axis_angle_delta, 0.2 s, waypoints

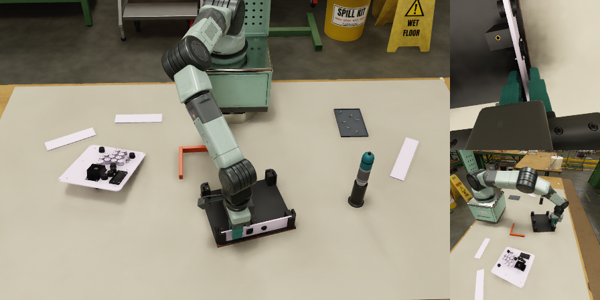R 594 -10 45, 0 -1 -100, 97 25 0, 15. Camera 1419 -57 1168, -71 2 -70, 2 100 0

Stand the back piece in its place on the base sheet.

rotation: -1.00 -0.09 0.02 0.1; gripper: 1.4
